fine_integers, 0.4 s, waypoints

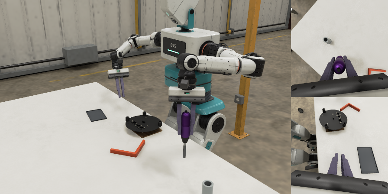R 365 -234 102, 16 52 -84, 96 -29 0, 12. L 473 517 232, 9 13 -99, 80 -60 0, 33. Base. Camera 1081 1237 751, -48 -79 -38, -85 52 -2
36538,-23401,10174,-21919,-16158,-6476,1233,47303,51701,23205,-27373,-13713,-2147,3328,0,0,0

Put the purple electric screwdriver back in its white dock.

36510,-23442,10181,-21922,-16141,-6505,1233,47722,64687,23305,-25504,-16496,-2369,2314,-1,3,4
